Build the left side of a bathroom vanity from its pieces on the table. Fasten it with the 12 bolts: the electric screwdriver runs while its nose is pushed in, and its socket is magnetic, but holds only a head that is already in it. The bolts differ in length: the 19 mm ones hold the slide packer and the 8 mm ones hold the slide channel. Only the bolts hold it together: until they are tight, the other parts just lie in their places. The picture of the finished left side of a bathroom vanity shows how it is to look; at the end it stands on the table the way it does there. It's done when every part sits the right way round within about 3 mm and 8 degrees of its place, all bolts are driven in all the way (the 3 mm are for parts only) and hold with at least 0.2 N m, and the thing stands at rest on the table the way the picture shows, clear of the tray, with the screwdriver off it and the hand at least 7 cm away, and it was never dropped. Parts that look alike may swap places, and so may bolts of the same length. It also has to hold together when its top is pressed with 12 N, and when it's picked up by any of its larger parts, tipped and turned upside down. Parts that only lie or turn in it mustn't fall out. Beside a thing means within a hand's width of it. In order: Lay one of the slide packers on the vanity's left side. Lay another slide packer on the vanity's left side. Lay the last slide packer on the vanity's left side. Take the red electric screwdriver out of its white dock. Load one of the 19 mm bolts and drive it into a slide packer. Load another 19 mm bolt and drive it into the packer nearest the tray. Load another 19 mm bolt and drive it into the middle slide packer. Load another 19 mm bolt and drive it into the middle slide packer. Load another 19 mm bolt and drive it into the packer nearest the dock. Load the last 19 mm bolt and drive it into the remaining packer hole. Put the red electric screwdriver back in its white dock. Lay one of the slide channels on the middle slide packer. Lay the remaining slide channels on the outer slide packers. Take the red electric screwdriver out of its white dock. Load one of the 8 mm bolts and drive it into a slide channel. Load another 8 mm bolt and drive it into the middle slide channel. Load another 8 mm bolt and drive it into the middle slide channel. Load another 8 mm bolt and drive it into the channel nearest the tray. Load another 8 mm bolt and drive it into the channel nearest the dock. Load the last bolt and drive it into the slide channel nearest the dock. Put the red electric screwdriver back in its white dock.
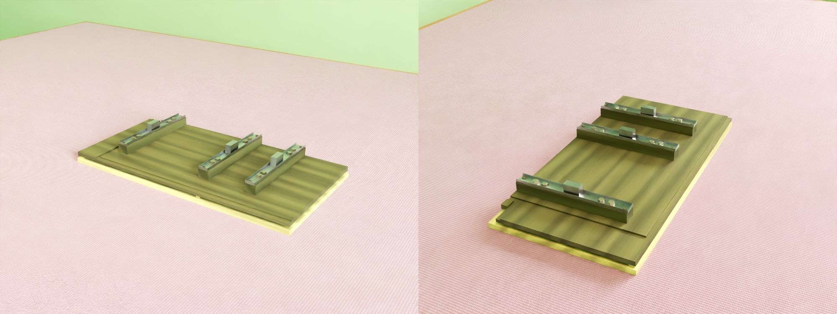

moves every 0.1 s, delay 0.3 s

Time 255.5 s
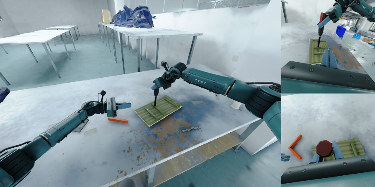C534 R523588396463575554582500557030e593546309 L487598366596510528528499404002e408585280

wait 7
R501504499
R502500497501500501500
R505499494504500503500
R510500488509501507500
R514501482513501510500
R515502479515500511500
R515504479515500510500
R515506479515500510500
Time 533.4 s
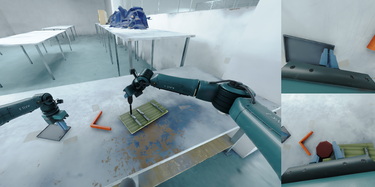C534 R481592380454576545570500571030e571548316 L387633351511599499599489488006e389553281

L500501500500500500514
L500501500500500500505
L500500500500500501500
L500495501500500503500
L500491503501500505500
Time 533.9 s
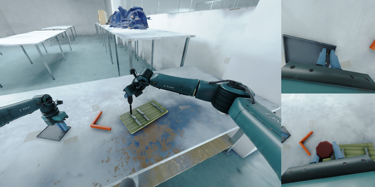C534 R481592381454577545571500571030e570548316 L386635350511599499599489488020e390554281

L500493504501500507500
L500498504501500507500
L501499504501500504500
hold
hold
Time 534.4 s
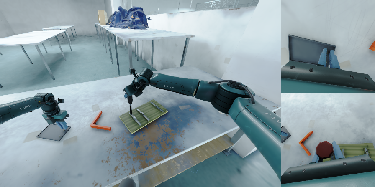C534 R481592381454577545571500571030e570548316 L386633351503600500599497488011e389552281

hold
hold
hold
hold
hold
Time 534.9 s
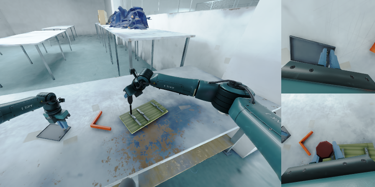C534 R481592380454577545571500571030e571548316 L386632352501600501599499488011e389551281

hold
hold
hold
hold
hold
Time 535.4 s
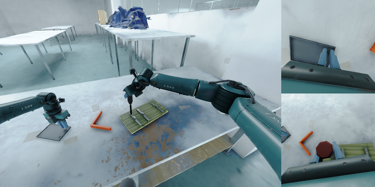C534 R481592380454577545571500571030e571548316 L386632352501600501599499488011e389551281

hold
hold
hold
hold
hold
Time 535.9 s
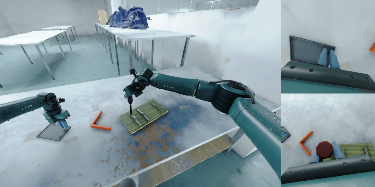C534 R481592380454577545571500571030e571548316 L386632352501600501599499488011e389551281

hold
hold
hold
R500502500 L500502500500499500503
R500504500 L499505499500496501500
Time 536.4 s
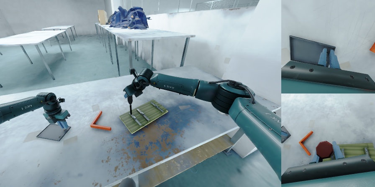C534 R481592380454577545571500571030e571548316 L386632352501600501599499488011e389551281

R500507500 L499507499500496501496
R500507500 L500507499500498500500
R500507500 L500505500
hold
hold
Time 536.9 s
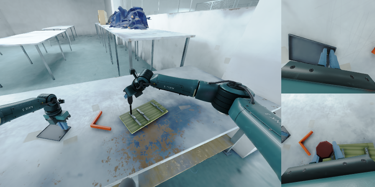C534 R481593381454577545571500571030e571548316 L386634352500600501600500492011e389552281

R500506500
hold
hold
hold
R500506501
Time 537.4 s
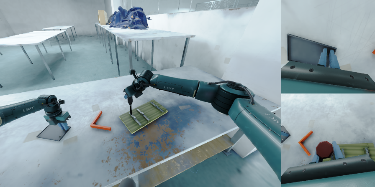C534 R481593381454576545571500571030e571549316 L386635352500600501600500492011e390552282

hold
hold
hold
hold
hold
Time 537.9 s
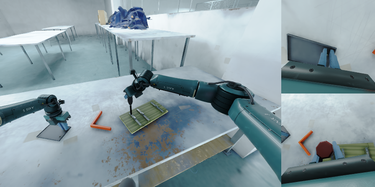C534 R481593381454577545570500571030e570549316 L386635352500600501600500492011e390552282

hold
R500505500
hold
R500506500
hold
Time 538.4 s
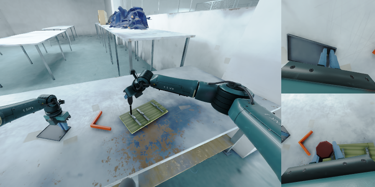C534 R481593381454577545570500571030e570549316 L386635352500600501600500492011e390552282

hold
hold
hold
R500506500
hold
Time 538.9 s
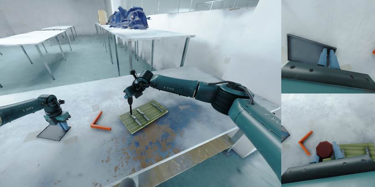C534 R481594381454577545570500571030e571549316 L386635352500600501600500492011e390552282

hold
hold
hold
hold
hold
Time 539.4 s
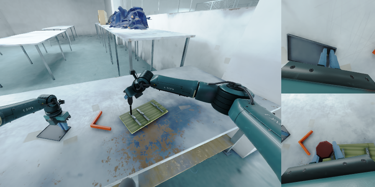C534 R481594381454576545570500571030e571549316 L386635352500600501600500492011e390552281

hold
hold
hold
hold
hold
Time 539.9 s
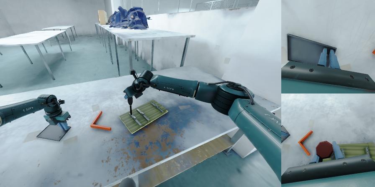C534 R481594381454576545570500571030e571549316 L386635352500600501600500492011e390552282

hold
hold
hold
hold
hold
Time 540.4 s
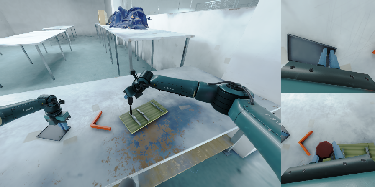C534 R481594381454576545570500571030e571549316 L386635352500600501600500492011e390552282

hold
R501502499501500501500 L501502501
R502498497502500502500 L501503501500500500490
R505497492506500504500
R509499487510500507500 L500502500
